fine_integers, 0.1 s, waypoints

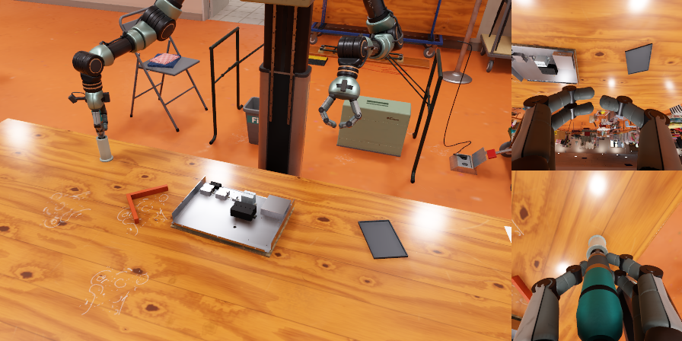R 480 -497 125, 1 -2 -100, -87 -50 0, 18, tips 0 -18 145, 12 20 146, -12 14 145. L 422 300 252, 57 1 -82, 0 100 1, 7, tips 0 12 129, 12 -11 131, -12 -11 131. Base. Camera 1500 409 827, -78 -26 -57, -32 95 2
48040,-49737,12473,27100,-15651,274,1774,0,-1791,14465,1151,2015,14588,-1152,1370,14487,42216,29968,25153,56,25358,132,653,0,1240,12923,1152,-1107,13096,-1152,-1137,13053,0,0,0

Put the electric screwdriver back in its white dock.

48098,-49688,11868,27079,-15656,352,289,0,589,13364,1151,-378,13511,-1151,276,14052,42214,30015,25140,-50,25415,96,620,0,1225,12933,1152,-1119,13090,-1151,-1119,13056,1,9,-1
